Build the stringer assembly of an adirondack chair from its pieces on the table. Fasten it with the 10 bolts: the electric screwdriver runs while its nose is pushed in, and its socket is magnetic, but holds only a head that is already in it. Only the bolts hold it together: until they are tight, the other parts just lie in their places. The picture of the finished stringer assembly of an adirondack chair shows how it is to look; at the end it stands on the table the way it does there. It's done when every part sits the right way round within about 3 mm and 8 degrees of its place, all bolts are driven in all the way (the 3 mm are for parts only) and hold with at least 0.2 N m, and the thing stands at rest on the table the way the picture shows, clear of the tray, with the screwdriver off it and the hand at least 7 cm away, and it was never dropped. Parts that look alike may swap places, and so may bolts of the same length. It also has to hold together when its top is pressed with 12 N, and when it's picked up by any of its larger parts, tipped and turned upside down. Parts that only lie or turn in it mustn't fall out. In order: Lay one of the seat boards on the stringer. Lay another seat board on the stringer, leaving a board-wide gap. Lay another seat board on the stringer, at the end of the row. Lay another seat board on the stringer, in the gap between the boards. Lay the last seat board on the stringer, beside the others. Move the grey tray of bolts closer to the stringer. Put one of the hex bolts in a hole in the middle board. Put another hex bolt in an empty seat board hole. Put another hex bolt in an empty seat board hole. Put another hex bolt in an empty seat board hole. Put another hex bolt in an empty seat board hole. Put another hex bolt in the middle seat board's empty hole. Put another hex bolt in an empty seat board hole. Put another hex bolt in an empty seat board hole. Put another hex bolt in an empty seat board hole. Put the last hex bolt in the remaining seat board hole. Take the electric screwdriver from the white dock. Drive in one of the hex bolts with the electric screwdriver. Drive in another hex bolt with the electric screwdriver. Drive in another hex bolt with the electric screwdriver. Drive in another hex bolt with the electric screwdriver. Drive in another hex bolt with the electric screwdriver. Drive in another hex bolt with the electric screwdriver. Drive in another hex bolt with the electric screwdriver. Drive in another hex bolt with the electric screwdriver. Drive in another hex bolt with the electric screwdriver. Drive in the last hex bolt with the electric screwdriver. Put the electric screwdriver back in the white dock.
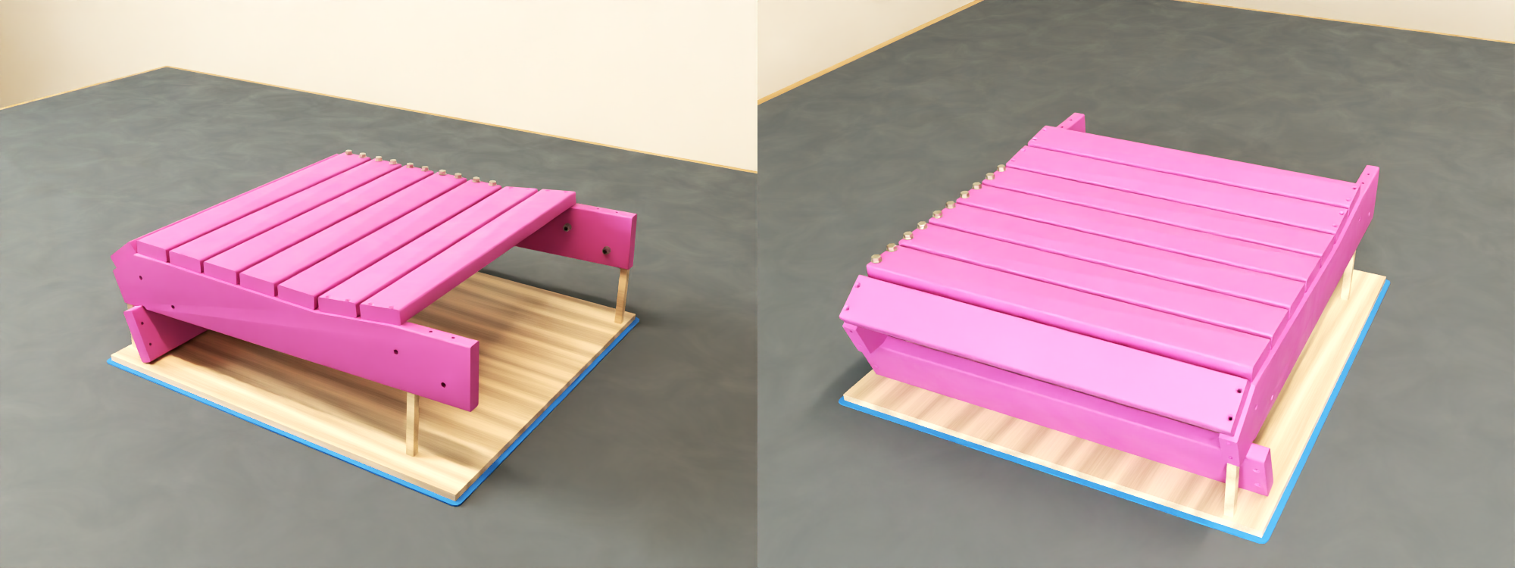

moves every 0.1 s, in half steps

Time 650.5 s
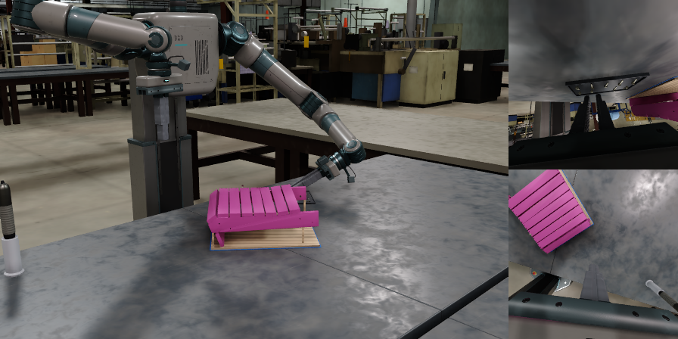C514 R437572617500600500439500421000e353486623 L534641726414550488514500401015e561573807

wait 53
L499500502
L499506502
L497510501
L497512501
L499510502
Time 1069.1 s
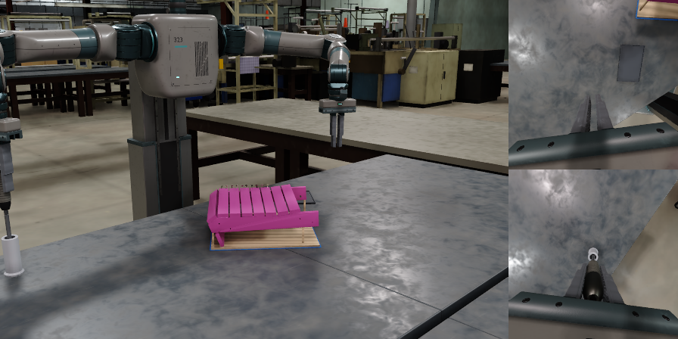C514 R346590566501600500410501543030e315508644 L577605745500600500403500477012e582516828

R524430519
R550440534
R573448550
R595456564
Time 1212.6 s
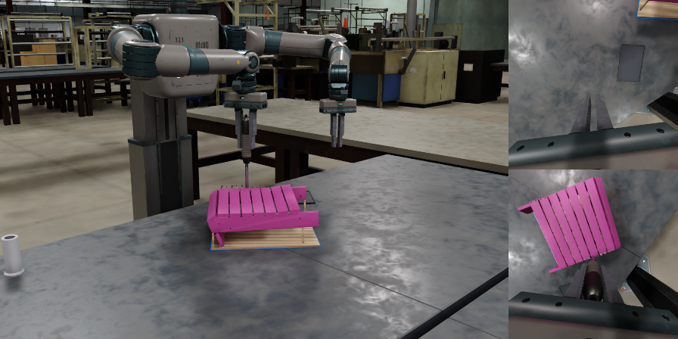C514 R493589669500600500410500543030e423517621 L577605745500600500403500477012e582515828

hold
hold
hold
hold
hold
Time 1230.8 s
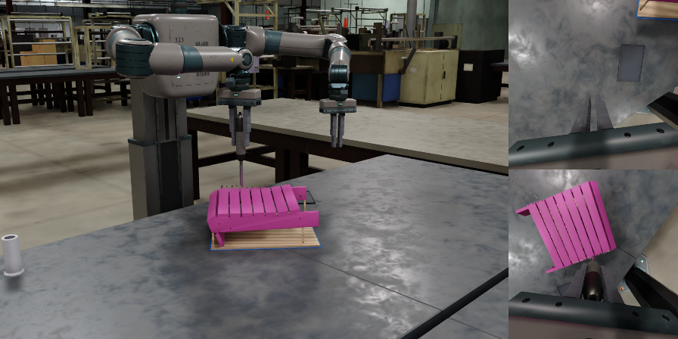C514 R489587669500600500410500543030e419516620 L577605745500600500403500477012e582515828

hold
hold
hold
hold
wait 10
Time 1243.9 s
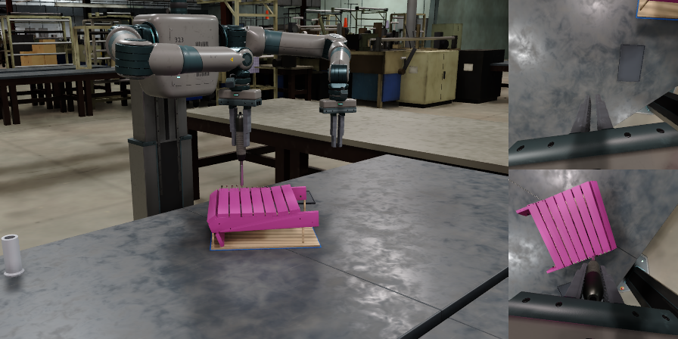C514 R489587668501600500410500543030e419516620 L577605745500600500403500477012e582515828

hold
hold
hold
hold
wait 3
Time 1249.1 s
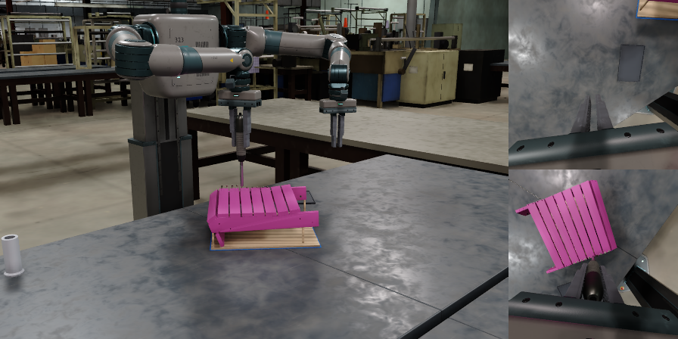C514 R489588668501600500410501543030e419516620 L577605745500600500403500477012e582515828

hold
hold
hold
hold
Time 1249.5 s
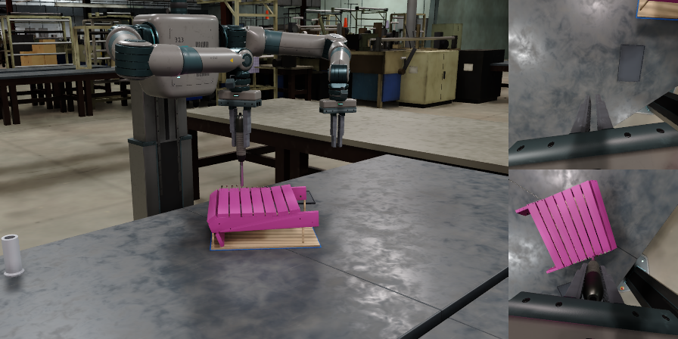C514 R489588668501600500410500543030e419516620 L577605745500600500403500477012e582515828

hold
hold
hold
hold
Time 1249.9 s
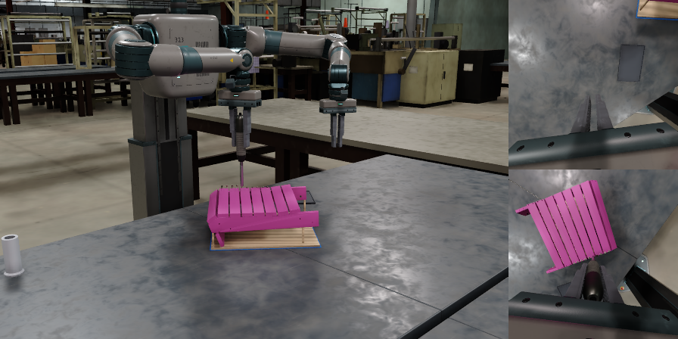C514 R489588668501600500410500543030e419516620 L577605745500600500403500477012e582515828

hold
hold
hold
hold
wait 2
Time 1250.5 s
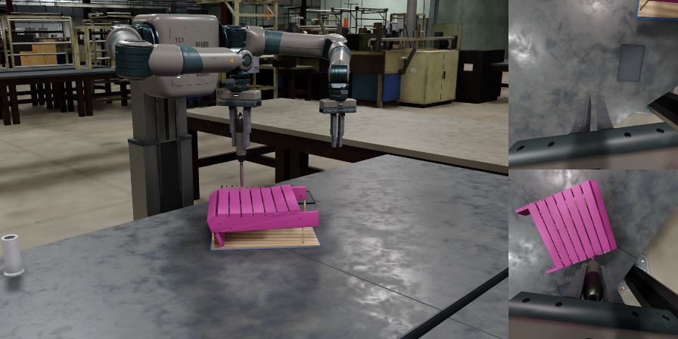C514 R489588668501600500410500543030e419516620 L577605745500600500403500477012e582515828

hold
hold
hold
hold
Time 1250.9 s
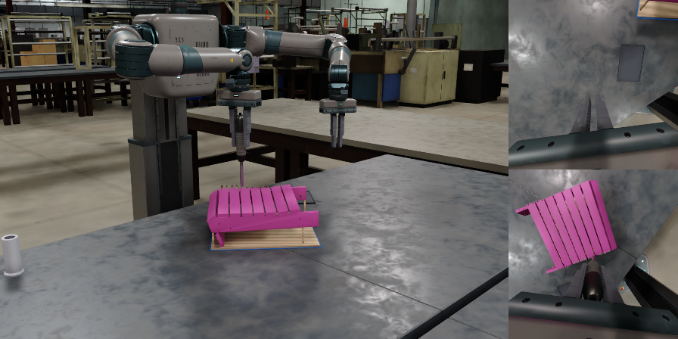C514 R489588668501600500410500543030e419516620 L577605745500600500403500477012e582515828

hold
hold
hold
hold
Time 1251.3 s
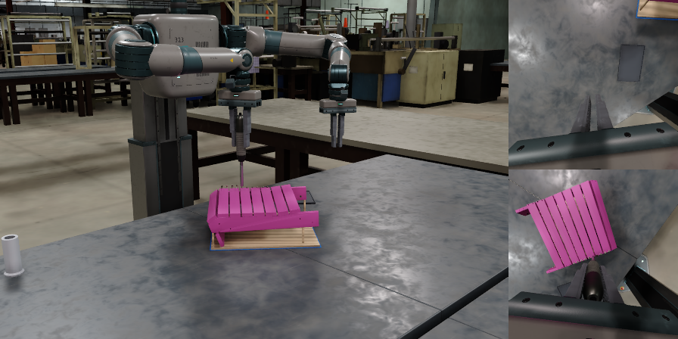C514 R489588668501600500410500543030e419516620 L577605745500600500403500477012e582515828

hold
hold
hold
hold
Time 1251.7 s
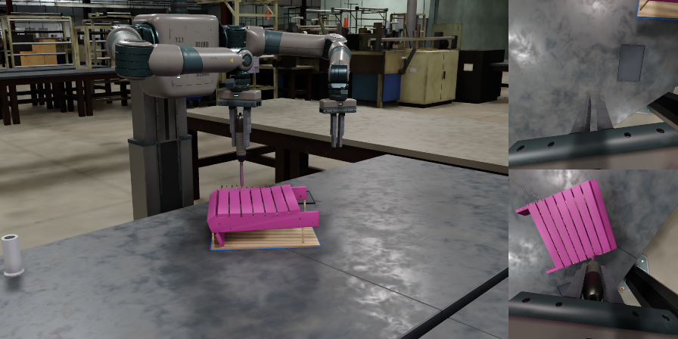C514 R489588668501600500410500543030e419516620 L577605745500600500403500477012e582515828

hold
hold
hold
hold
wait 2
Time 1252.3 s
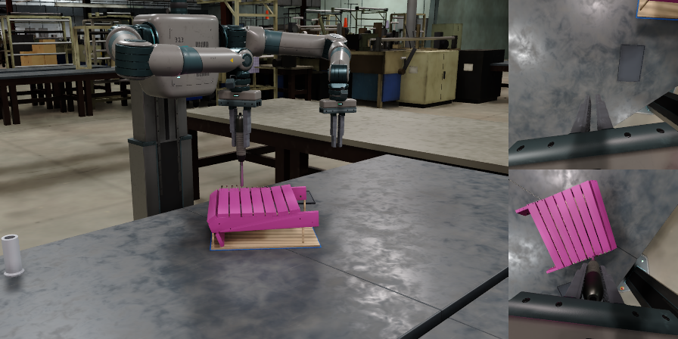C514 R489588668501600500410500543030e419516620 L577605745500600500403500477012e582515828

hold
hold
hold
hold
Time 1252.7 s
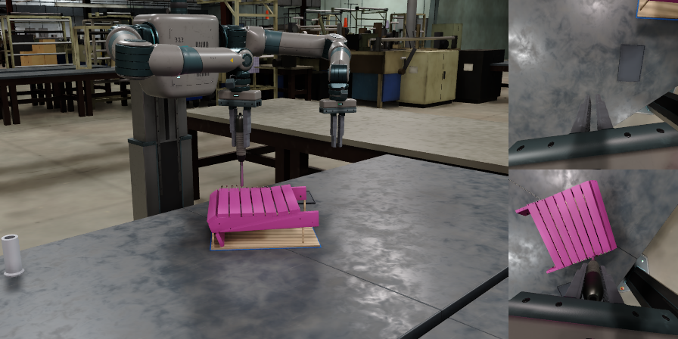C514 R489588668501600500410500543030e419516620 L577605745500600500403500477012e582515828

hold
hold
hold
hold
hold
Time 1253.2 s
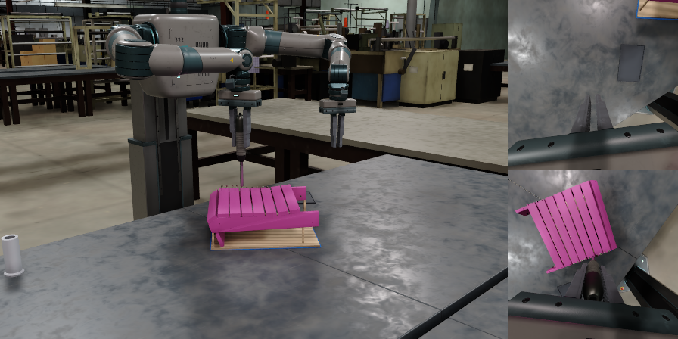C514 R489588668501600500410500543030e419516620 L577605745500600500403500477012e582515828

hold
hold
hold
hold
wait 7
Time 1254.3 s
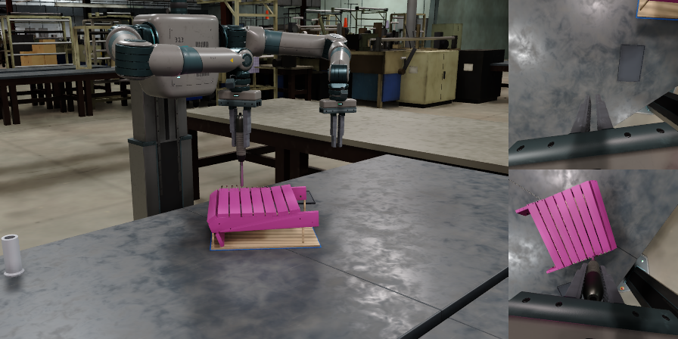C514 R489588668501600500410500543029e419516620 L577605745500600500403500477012e582515828

hold
hold
hold
hold
R497496501
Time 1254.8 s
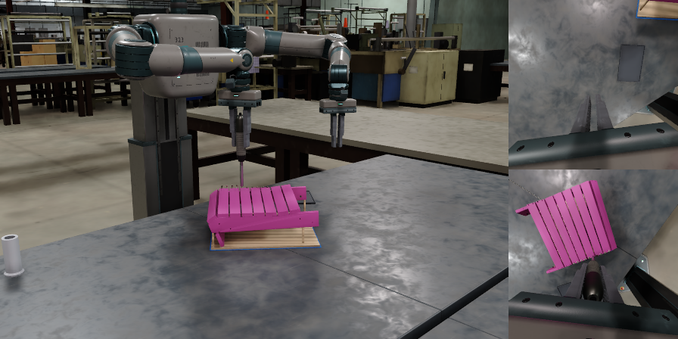C514 R489588668501600500410500543030e419516620 L577605745500600500403500477012e582515828

hold
R499496502
hold
R499498502
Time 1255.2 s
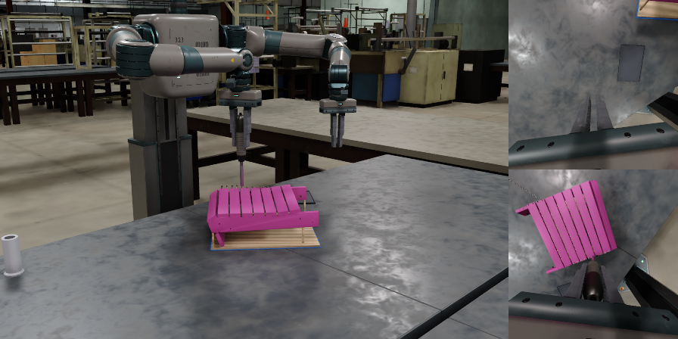C514 R489588669500600500410500543030e420516620 L577605745500600500403500477012e582515828

hold
R498500499
R497500501
hold
R496500503
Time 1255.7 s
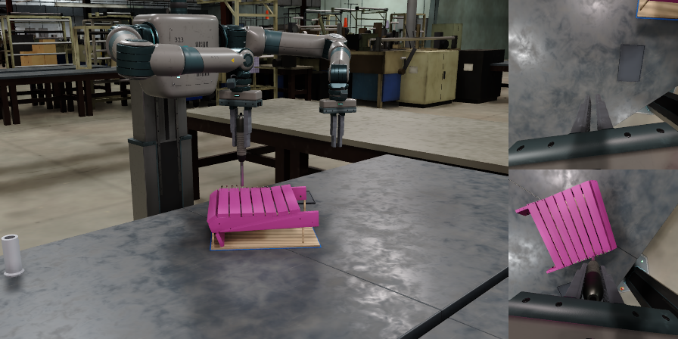C514 R489588669500600500410500543030e420516620 L577605745500600500403500477012e582515828

R495500502e502494501
hold
R496500498
hold
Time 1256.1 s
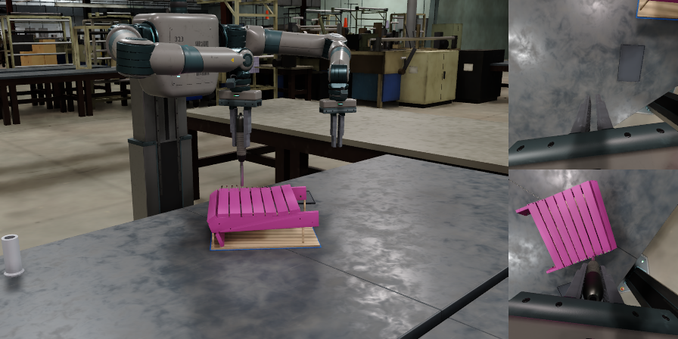C514 R489588669500600500410500543030e420515620 L577605745500600500403500477012e582515827

R498502499
R498504499
R497508501
R496510500
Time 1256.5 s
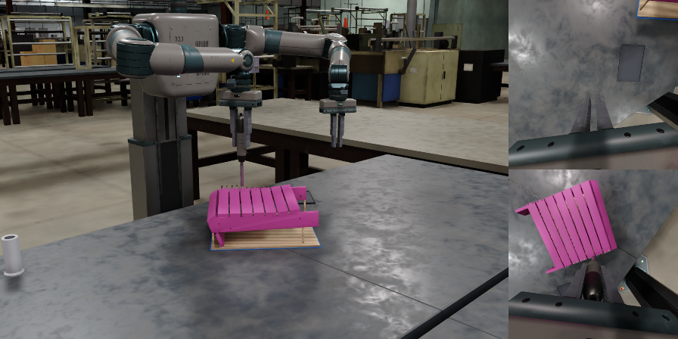C514 R489588669500600500410500543030e420515620 L577605745500600500403500477012e582515827

hold
hold
hold
hold
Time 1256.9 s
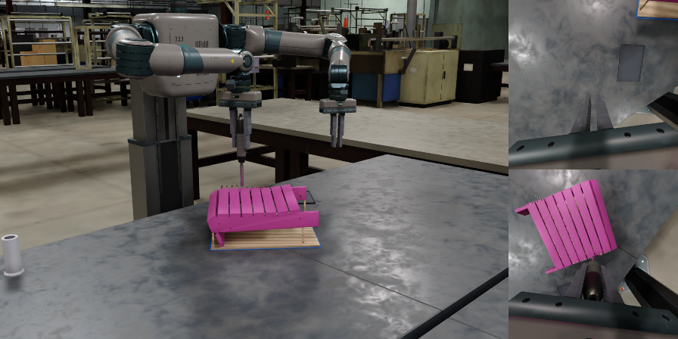C514 R489588669500600500410500543030e420516620 L577605745500600500403500477012e582515827

hold
R496506503
hold
hold
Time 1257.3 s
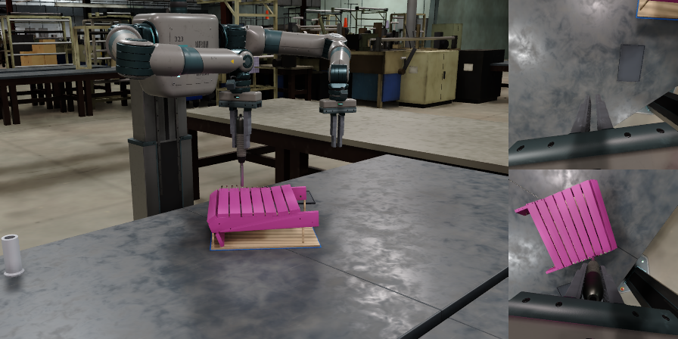C514 R489589669500600500410501543030e420516620 L577605745500600500403500477012e582515827

hold
hold
hold
R497502501
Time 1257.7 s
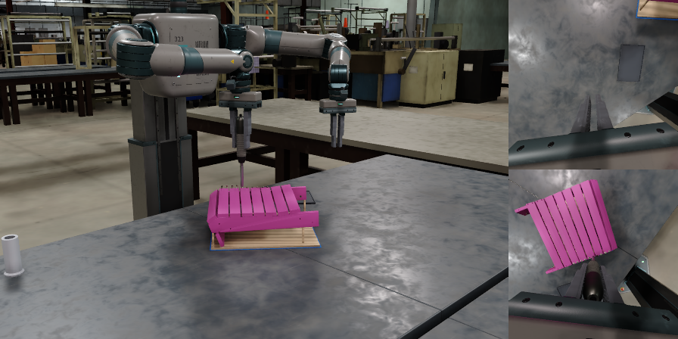C514 R489589669500600500410501543030e420516620 L577605745500600500403500477012e582515827

hold
hold
R497504501
hold
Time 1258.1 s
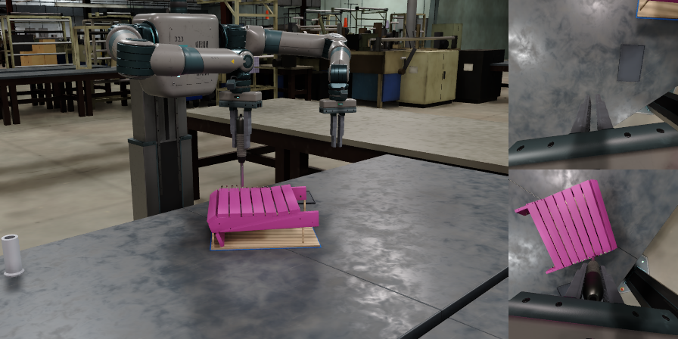C514 R489589669500600500410500543030e420516620 L577605745500600500403500477012e582515827

hold
hold
hold
hold
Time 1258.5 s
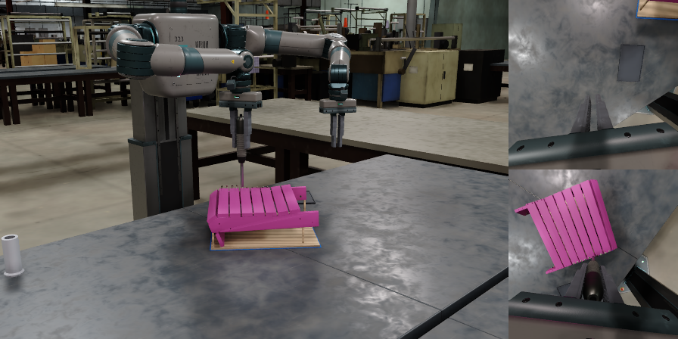C514 R489589669500600500410500543030e420516620 L577605745500600500403500477012e582515827

R498504499
hold
hold
R497504501500500500500
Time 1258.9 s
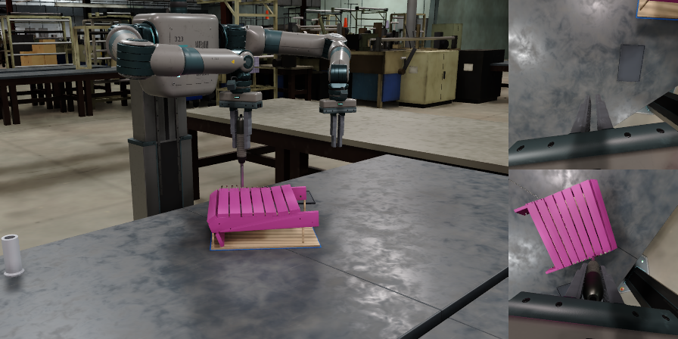C514 R489589669500600500410500543030e420516620 L577605745500600500403500477012e582515827

hold
hold
R496506500
hold
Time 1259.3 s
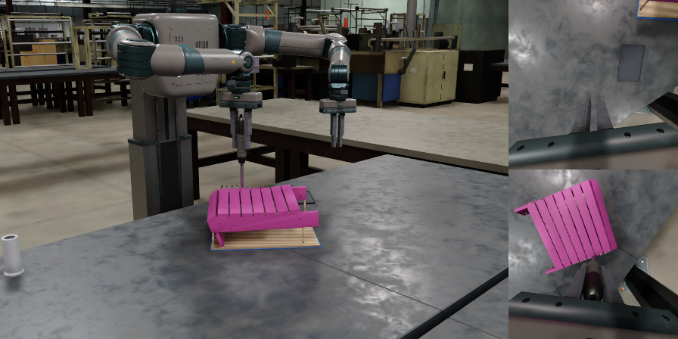C514 R489589669500600500410500543030e420516620 L577605745500600500403500477012e582515827

hold
R498506499
hold
hold
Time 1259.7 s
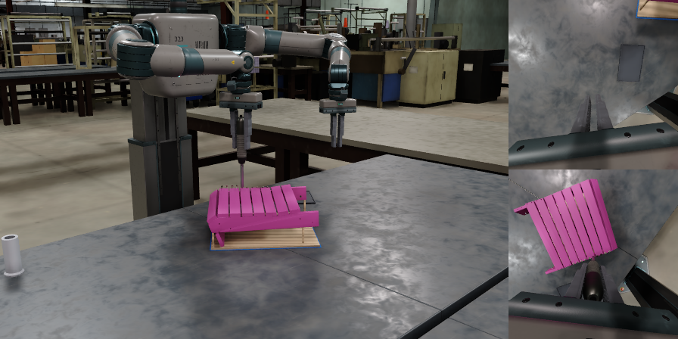C514 R489589669500600500410500543030e420516620 L577605745500600500403500477012e582515827

hold
hold
R496506500
hold
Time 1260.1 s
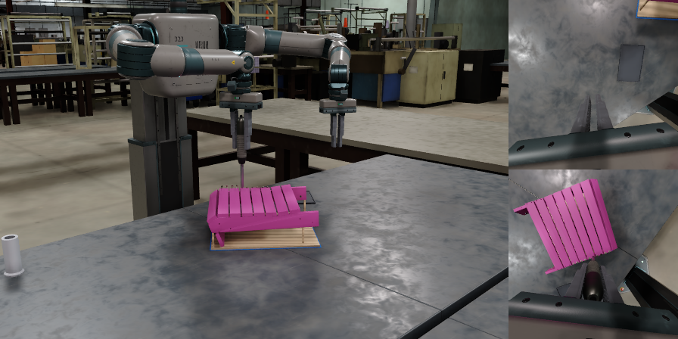C514 R489590669500600500410500543030e420516620 L577605745500600500403500477012e582515827

hold
hold
R498504499
hold
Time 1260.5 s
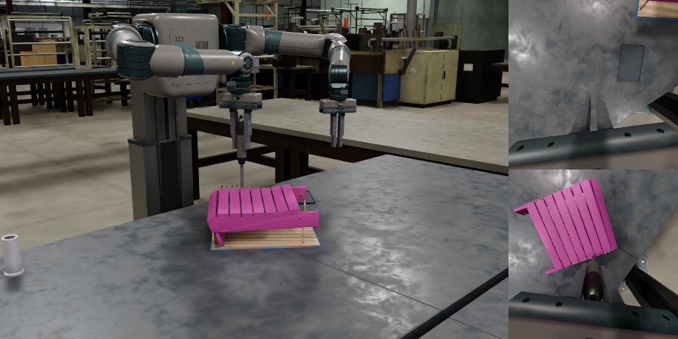C514 R489590669500600500410500543030e420517620 L577605745500600500403500477012e582515827

hold
R497504501
hold
hold
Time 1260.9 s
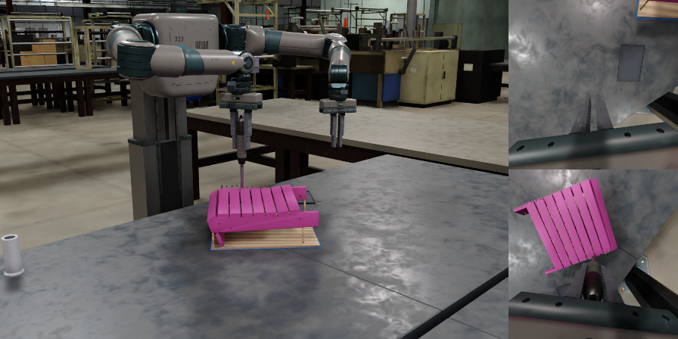C514 R489590669500600500410500543030e420517620 L577605745500600500403500477012e582515827

hold
hold
R496504500
hold
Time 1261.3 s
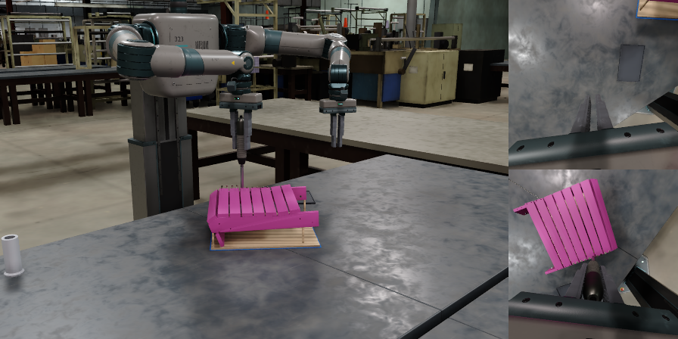C514 R489590669500600500410500543030e420517620 L577605745500600500403500477012e582515827

hold
R496504500
hold
R496506500
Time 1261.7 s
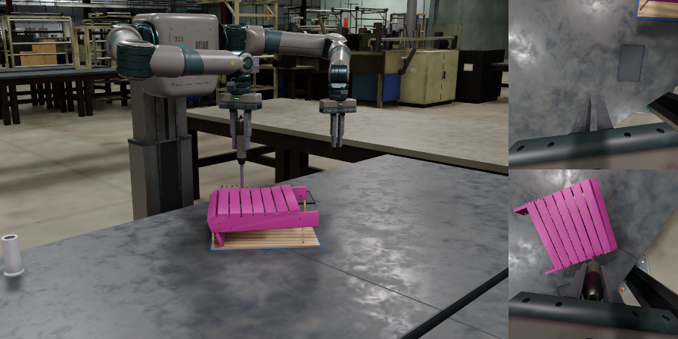C514 R489590669500600500410500543030e420517620 L577605745500600500403500477012e582515827

R497506501
hold
R498506499
hold
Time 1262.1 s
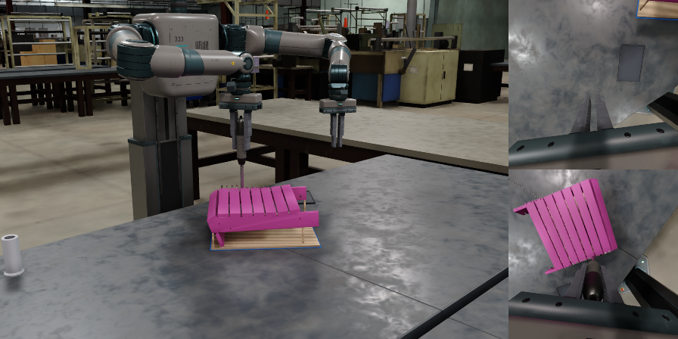C514 R489590669500600500410500543030e420517620 L577605745500600500403500477012e582515827

hold
hold
R496506498
R496504498
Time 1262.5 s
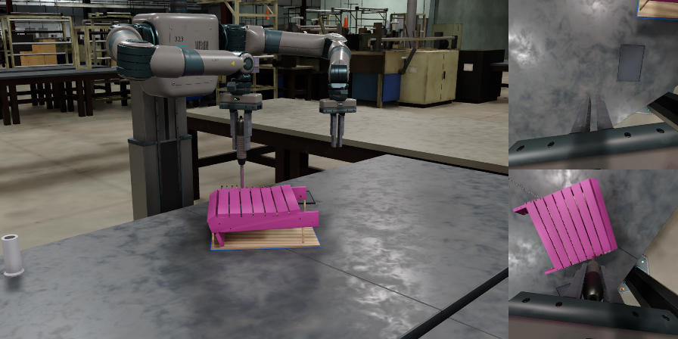C514 R489590669500600500410500543030e420517620 L577605745500600500403500477012e582515827

R497496501
R497494501
R497494501
hold
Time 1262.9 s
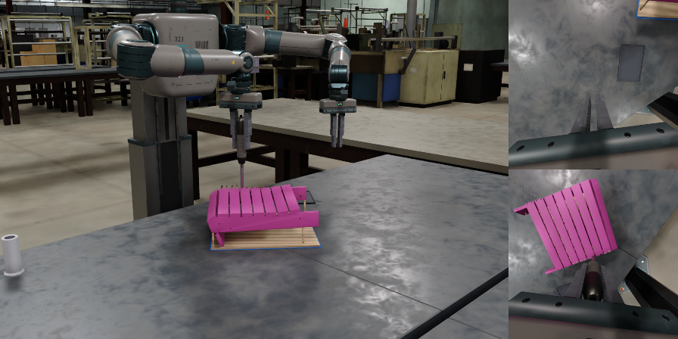C514 R489589669500600500410500543030e420517620 L577605745500600500403500477012e582515827

hold
hold
hold
hold
hold
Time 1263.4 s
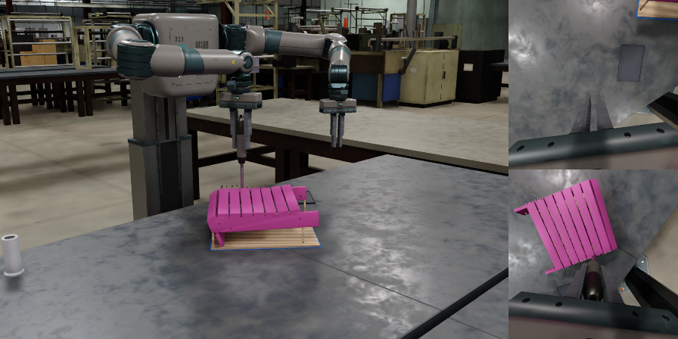C514 R489589669500600500410500543030e420516620 L577605745500600500403500477012e582515827

hold
hold
hold
hold
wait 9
